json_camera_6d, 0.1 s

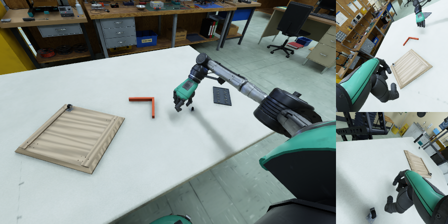R 71 -16 668, -9 68 73, -72 46 -52, 21, tips 17 22 107, 17 71 108, 6 44 74, -10 40 66, -21 39 60. L -438 -7 229, -6 68 73, -31 68 -66, 17, tips 17 -24 106, 17 -70 108, 7 -44 74, -10 -40 66, -22 -40 59. Base. Head -27 40. Camera 523, 6 -68 -73
{"right": {"position": [0.071, -0.016, 0.668], "rotation": [0.690, 0.566, -0.451, -0.719, 0.462, -0.520], "gripper": 0.021, "thumb": [0.017, 0.022, 0.107], "index": [0.017, 0.071, 0.108], "middle": [0.006, 0.044, 0.074], "ring": [-0.010, 0.040, 0.066], "little": [-0.021, 0.039, 0.060]}, "left": {"position": [-0.438, -0.007, 0.229], "rotation": [0.948, 0.268, -0.170, -0.311, 0.685, -0.659], "gripper": 0.017, "thumb": [0.017, -0.024, 0.106], "index": [0.017, -0.070, 0.108], "middle": [0.007, -0.044, 0.074], "ring": [-0.010, -0.040, 0.066], "little": [-0.022, -0.040, 0.059]}, "base": [0.000, 0.000, 0.000], "head": [-0.473, 0.698]}

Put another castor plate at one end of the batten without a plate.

{"right": {"position": [0.086, -0.023, 0.675], "rotation": [0.521, 0.655, -0.547, -0.848, 0.326, -0.417], "gripper": 0.013, "thumb": [0.017, 0.027, 0.106], "index": [0.017, 0.069, 0.108], "middle": [0.006, 0.044, 0.074], "ring": [-0.010, 0.041, 0.066], "little": [-0.021, 0.040, 0.059]}, "left": {"position": [-0.438, -0.007, 0.229], "rotation": [0.948, 0.268, -0.170, -0.311, 0.684, -0.660], "gripper": 0.017, "thumb": [0.017, -0.025, 0.106], "index": [0.016, -0.070, 0.108], "middle": [0.007, -0.044, 0.074], "ring": [-0.010, -0.040, 0.065], "little": [-0.022, -0.039, 0.059]}, "base": [0.000, 0.000, 0.000], "head": [-0.471, 0.698]}
